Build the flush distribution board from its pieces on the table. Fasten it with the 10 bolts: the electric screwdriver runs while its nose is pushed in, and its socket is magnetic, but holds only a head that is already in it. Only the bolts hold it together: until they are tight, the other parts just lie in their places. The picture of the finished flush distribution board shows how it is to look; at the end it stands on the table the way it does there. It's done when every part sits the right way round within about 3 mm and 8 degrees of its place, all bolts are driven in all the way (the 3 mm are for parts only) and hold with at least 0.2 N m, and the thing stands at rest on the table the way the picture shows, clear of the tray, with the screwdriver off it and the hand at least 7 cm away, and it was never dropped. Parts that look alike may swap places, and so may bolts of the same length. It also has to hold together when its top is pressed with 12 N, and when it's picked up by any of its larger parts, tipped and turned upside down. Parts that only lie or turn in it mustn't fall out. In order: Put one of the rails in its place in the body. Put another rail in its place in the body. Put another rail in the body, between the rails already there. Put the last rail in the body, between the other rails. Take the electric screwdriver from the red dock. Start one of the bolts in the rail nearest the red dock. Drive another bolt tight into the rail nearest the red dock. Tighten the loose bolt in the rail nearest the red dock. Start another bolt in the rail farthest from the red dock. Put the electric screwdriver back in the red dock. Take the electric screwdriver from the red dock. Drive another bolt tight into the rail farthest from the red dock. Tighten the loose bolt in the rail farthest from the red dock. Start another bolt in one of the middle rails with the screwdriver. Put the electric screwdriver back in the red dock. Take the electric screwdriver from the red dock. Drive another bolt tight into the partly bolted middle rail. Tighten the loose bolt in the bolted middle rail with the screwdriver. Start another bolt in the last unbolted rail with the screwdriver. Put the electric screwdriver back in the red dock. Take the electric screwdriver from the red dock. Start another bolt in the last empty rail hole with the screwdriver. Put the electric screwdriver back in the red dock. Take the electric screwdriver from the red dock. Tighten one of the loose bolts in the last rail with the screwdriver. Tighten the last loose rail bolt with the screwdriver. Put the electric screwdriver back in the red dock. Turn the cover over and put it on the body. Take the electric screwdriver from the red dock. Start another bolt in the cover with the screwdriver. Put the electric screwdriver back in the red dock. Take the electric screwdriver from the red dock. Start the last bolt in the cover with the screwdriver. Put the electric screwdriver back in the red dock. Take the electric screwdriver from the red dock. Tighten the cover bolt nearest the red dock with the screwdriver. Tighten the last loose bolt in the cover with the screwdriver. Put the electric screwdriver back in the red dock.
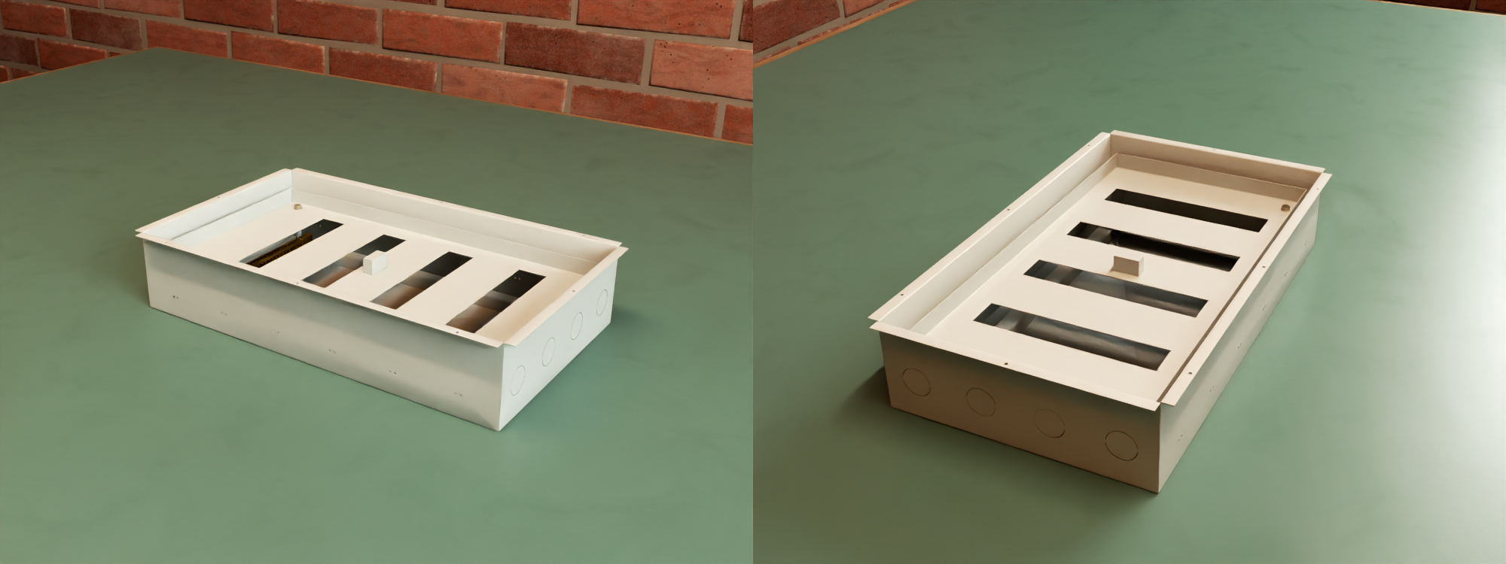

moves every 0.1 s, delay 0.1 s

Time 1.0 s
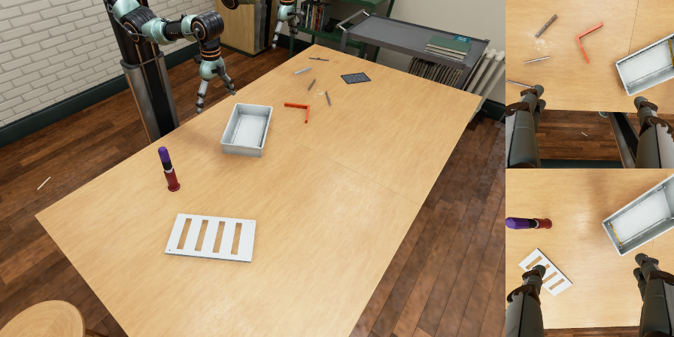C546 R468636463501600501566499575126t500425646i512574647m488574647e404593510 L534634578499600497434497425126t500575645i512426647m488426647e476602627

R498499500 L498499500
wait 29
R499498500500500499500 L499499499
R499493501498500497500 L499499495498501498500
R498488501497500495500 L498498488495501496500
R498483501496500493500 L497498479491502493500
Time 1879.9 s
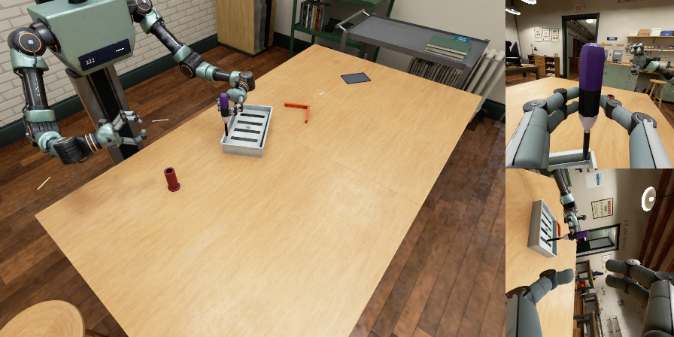C546 R407650447587495549503401485040t500471629i512528631m488528631e298675469 L471666492463498407407498537024t500520646i512479646m488479646e424668588

hold
hold
hold
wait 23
L498500501
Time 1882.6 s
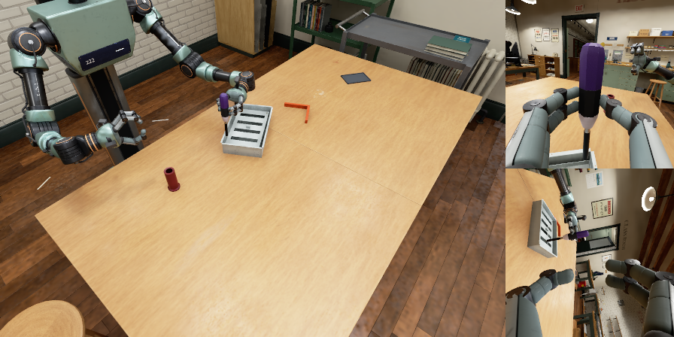C546 R407650447587495549503401485040t500471629i512528631m488528631e298675469 L471666492463498407407498537024t500520646i512479646m488479646e424668588

L498503501
L497508502500500499500
L497512502499500499500
L497513502
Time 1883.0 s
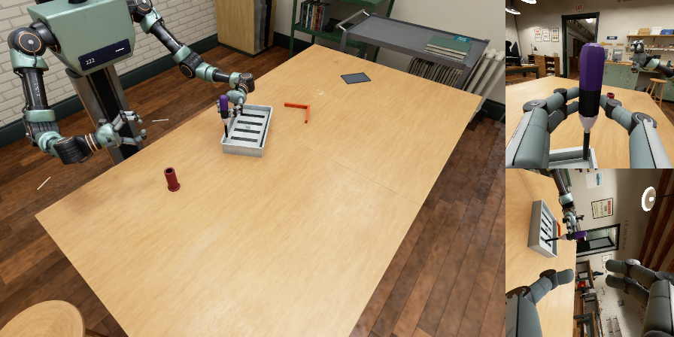C546 R407650447587495549503401485040t500471629i512528631m488528631e298675469 L471669492463498407407499537024t500520646i512479646m488479646e424668589

L497510502
L498507502
L499504501
hold
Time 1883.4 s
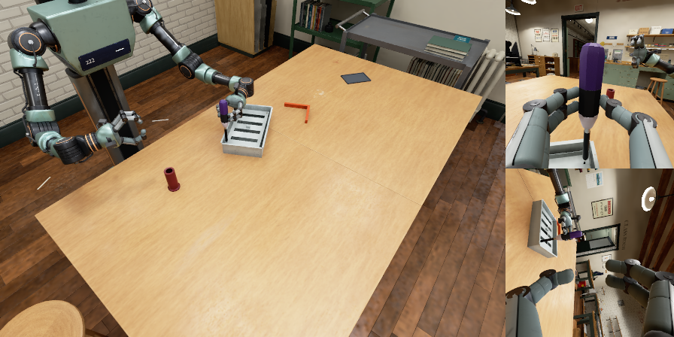C546 R407650447587495549503401485040t500471629i512528631m488528631e298675469 L470674493463497407407499537024t500520646i512479646m488479646e423669588

hold
hold
L499499501
hold
hold
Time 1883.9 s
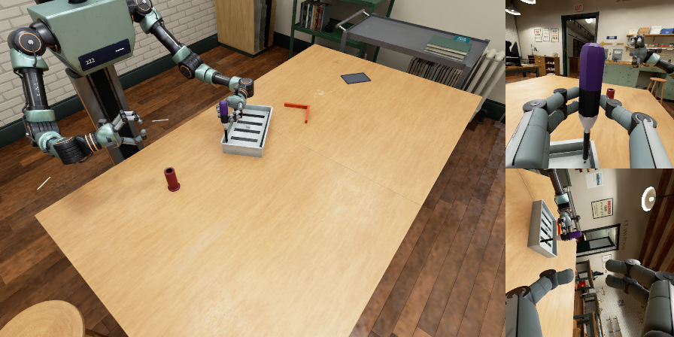C546 R407650447587495549503401485040t500471629i512528631m488528631e298675469 L470675493463497407407499537024t500520646i512479646m488479646e423669588

hold
hold
hold
hold
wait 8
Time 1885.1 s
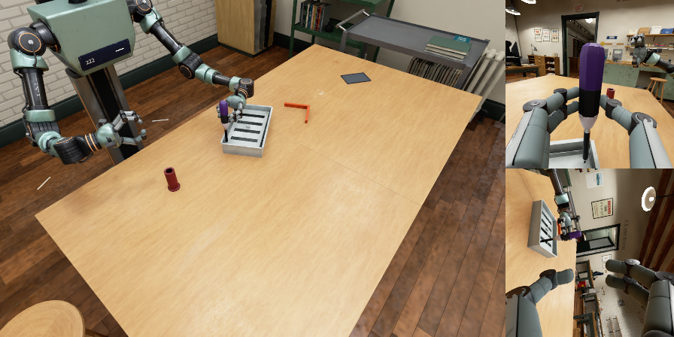C546 R407650447587495549503401485040t500471629i512528631m488528631e298675469 L470675493463498407407499537024t500520646i512479646m488479646e423669588

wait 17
Li500518494
hold
hold
hold
hold
hold
hold
hold
hold
hold
hold
L498499501
L499500501
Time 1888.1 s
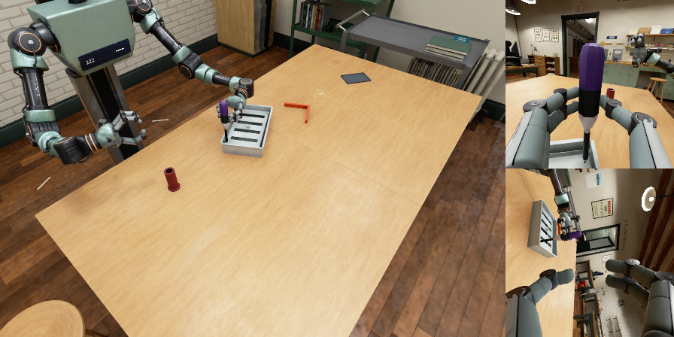C546 R407650447587495549503401485040t500471629i512528631m488528631e298675469 L470675493463498407407499537024t500520646i512479646m488479646e423669588

L499501501
L499501501
L499501501
L499500501
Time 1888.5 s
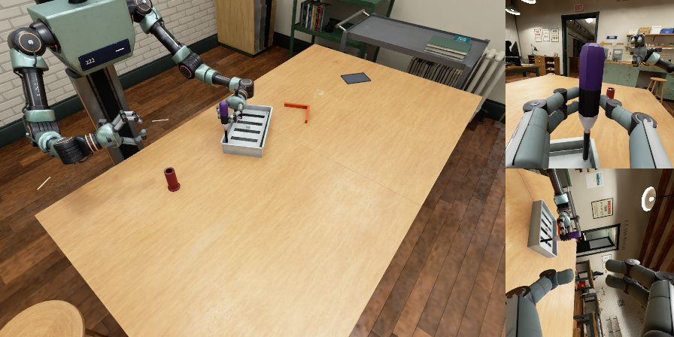C546 R407650447587495549503401485040t500471629i512528631m488528631e298675469 L470676493463498407407499537024t500520646i512479646m488479646e423669588

hold
hold
hold
hold
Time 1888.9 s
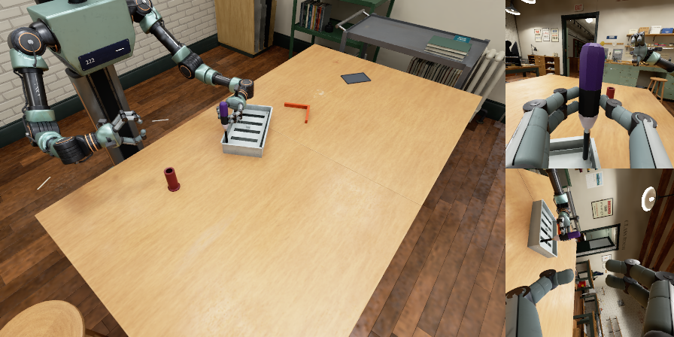C546 R407650447587495549503401485040t500471629i512528631m488528631e298675469 L470677493463498407407499537024t500520646i512479646m488479646e423669588

hold
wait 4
L499498500
L500498500
L500498500m500517494
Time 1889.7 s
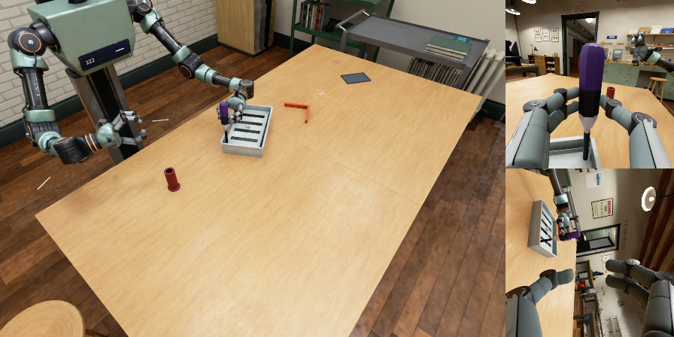C546 R407650447587495549503401485040t500471629i512528631m488528631e298675469 L470677493463497407407499537024t500520646i512479646m488479646e423669588

hold
L499498500
hold
L500498500
Li500519493
hold
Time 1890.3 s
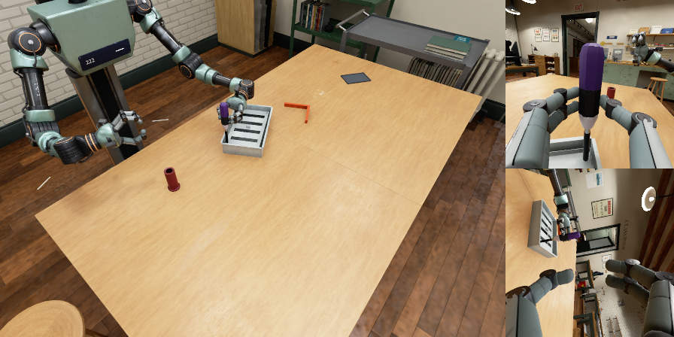C546 R407650447587495549503401485040t500471629i512528631m488528631e298675469 L471677492463498407407499537024t500520646i512479646m488479646e423668587

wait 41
L499498500
hold
L500498500
L500498500
L500498499
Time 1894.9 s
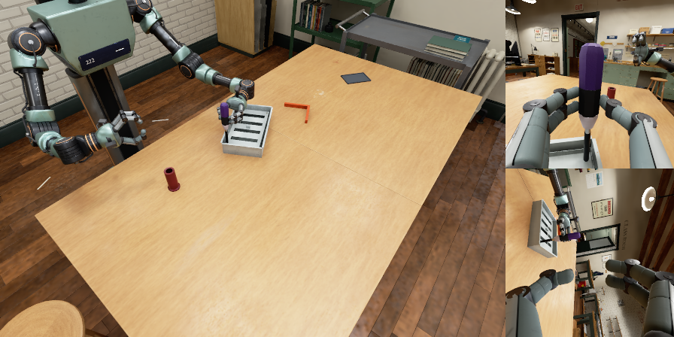C546 R407650447587495549503401485040t500471629i512528631m488528631e298675469 L471677492463498407407499537024t500520646i512479646m488479646e424668587

hold
hold
hold
hold
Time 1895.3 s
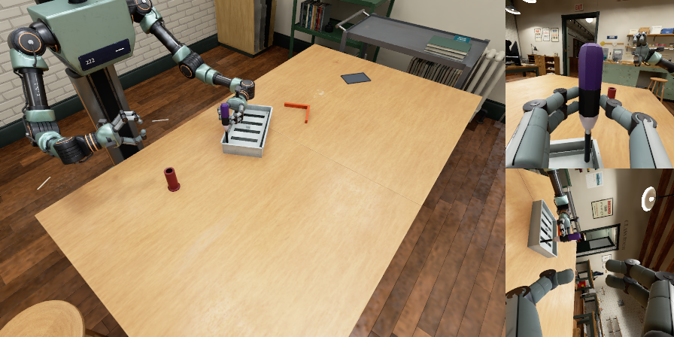C546 R407650447587495549503401485040t500471629i512528631m488528631e298675469 L471676492463498407407499537024t500520646i512479646m488479646e424667586

hold
hold
hold
hold
hold
hold
L499498501499500499500
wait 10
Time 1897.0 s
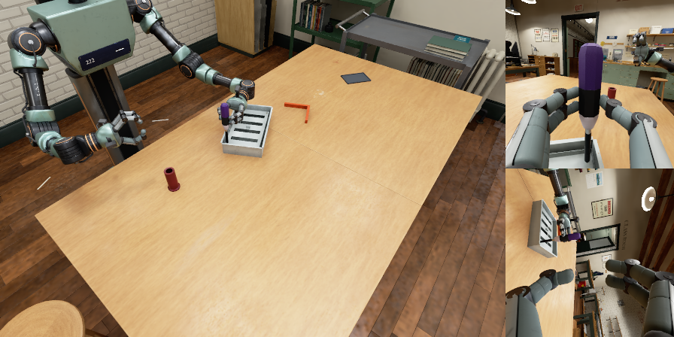C546 R407650447587495549503401485040t500471629i512528631m488528631e298675469 L471677492463497407407500537024t500520646i512479646m488479646e424667586

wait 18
L499498500
hold
L500498499
hold
L500498500i500520493m500516495
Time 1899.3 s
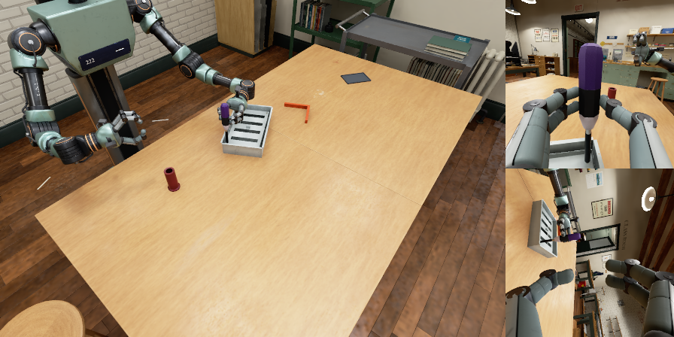C546 R407650447587495549503401485040t500471629i512528631m488528631e298675469 L472676491463497407407500537024t500520646i512479646m488479645e424667586

hold
L499498500
hold
hold
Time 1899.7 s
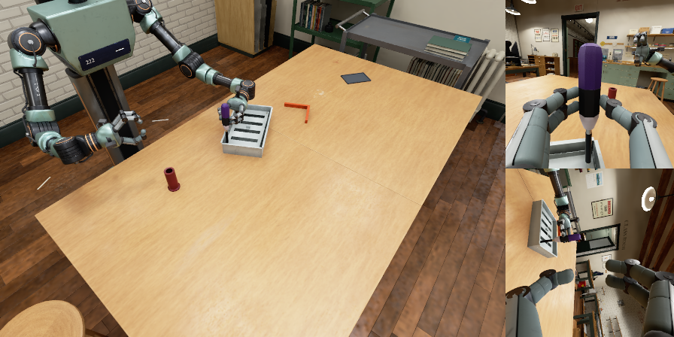C546 R407650447587495549503401485040t500471629i512528631m488528631e298675469 L472676491463497407407500537024t500520646i512479647m488479646e424667586

hold
hold
hold
hold
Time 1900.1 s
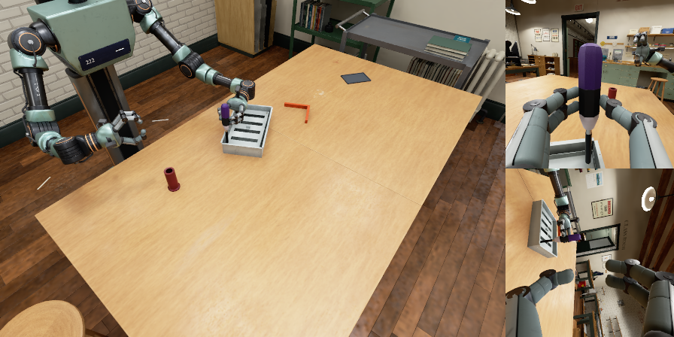C546 R407650447587495549503401485040t500471629i512528631m488528631e298675469 L472676491463497407407499537024t500520646i512479647m488479646e424667586

hold
hold
hold
hold
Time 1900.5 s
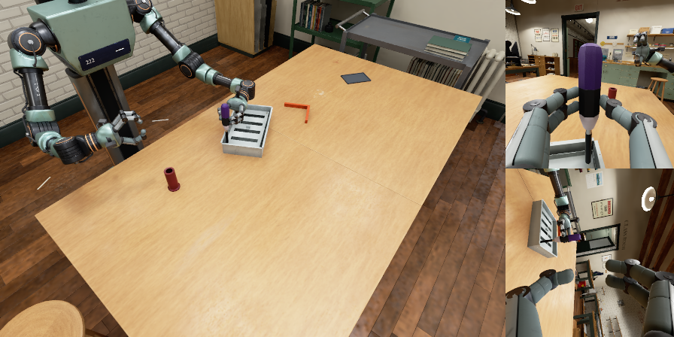C546 R407650447587495549503401485040t500471629i512528631m488528631e298675469 L472676491463497407407500537024t500520646i512479647m488479646e424667586

hold
hold
Li500520492
hold
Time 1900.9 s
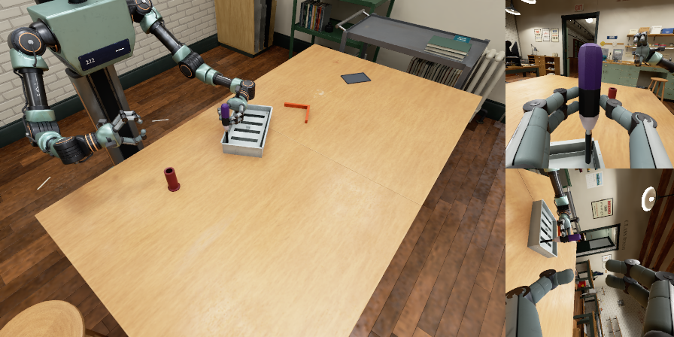C546 R407650447587495549503401485040t500471629i512528631m488528631e298675469 L472676491463497407407500537024t500520646i512479647m488479646e424667586

hold
hold
hold
hold
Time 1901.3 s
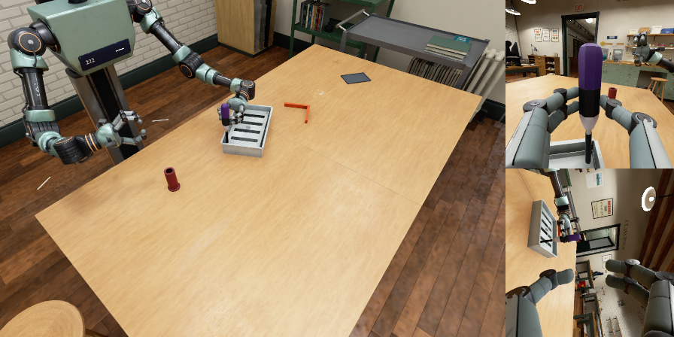C546 R407650447587495549503401485040t500471629i512528631m488528631e298675469 L472676491463497407407500537024t500520646i512479646m488479646e424667586

hold
hold
hold
hold
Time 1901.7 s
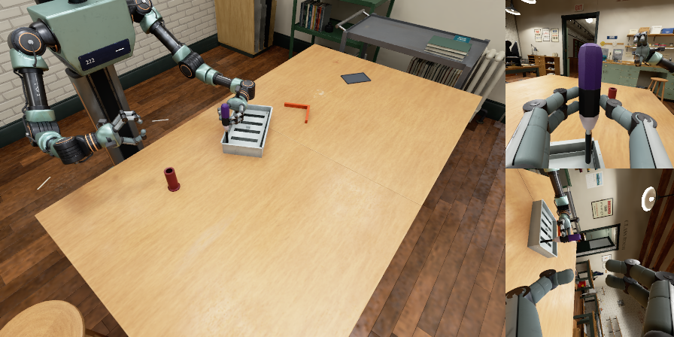C546 R407650447587495549503401485040t500471629i512528631m488528631e298675469 L472676491463497407407500537024t500520646i512479646m488479646e424667586

hold
hold
hold
hold
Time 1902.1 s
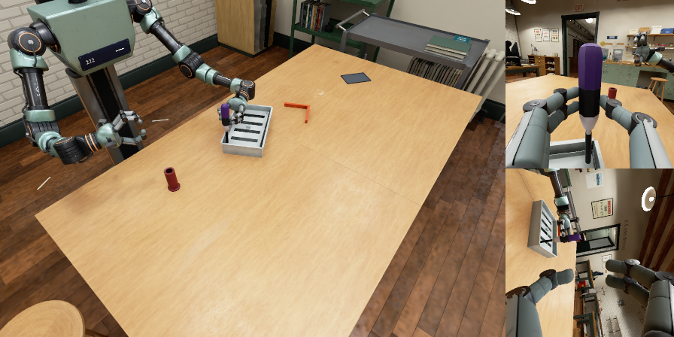C546 R407650447587495549503401485040t500471629i512528631m488528631e298675469 L472676491463497407407500537024t500520646i512479646m488479646e424667586

hold
hold
hold
hold
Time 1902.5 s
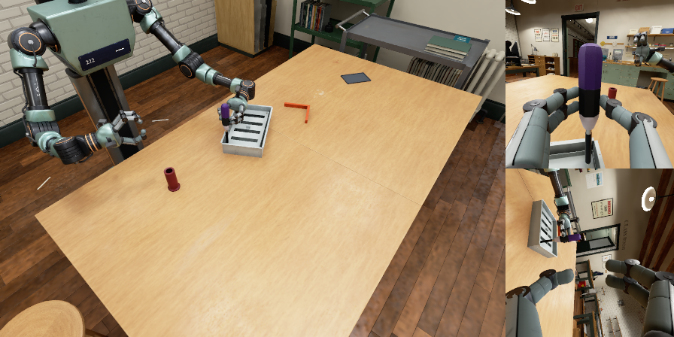C546 R407650447587495549503401485040t500471629i512528631m488528631e298675469 L472676491463497407407500537024t500520646i512479646m488479646e424667586

hold
hold
hold
hold
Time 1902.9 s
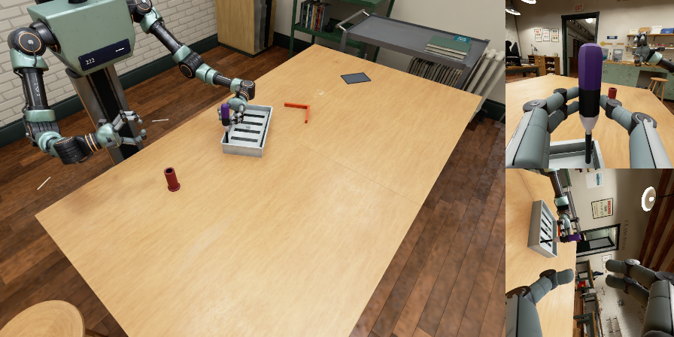C546 R407650447587495549503401485040t500471629i512528631m488528631e298675469 L472676491463497407407500537024t500520646i512479646m488479646e424667586

hold
hold
Lm500515495
L500498500
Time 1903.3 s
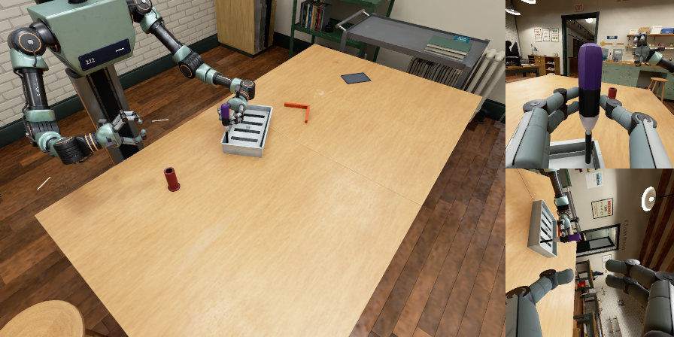C546 R407650447587495549503401485040t500471629i512528631m488528631e298675469 L472676491463497407407500537024t500520646i512479646m488479646e424667586

hold
L500498499
hold
hold
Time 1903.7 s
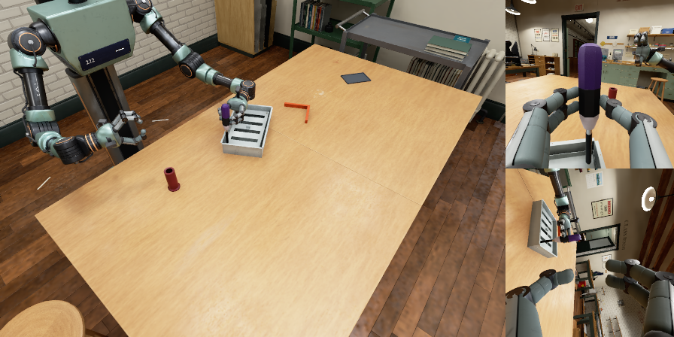C546 R407650447587495549503401485040t500471629i512528631m488528631e298675469 L472676491463497407407499537024t500521646i512479646m488479645e425666585

L499498500
hold
hold
hold
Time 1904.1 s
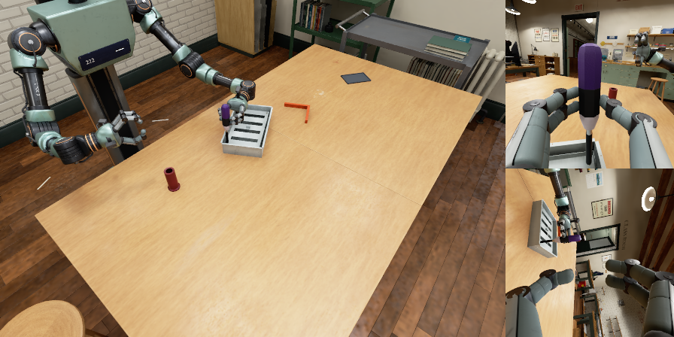C546 R407650447587495549503401485040t500471629i512528631m488528631e298675469 L472677490463497407407499537024t500521646i512479646m488480645e425666585

hold
hold
hold
hold
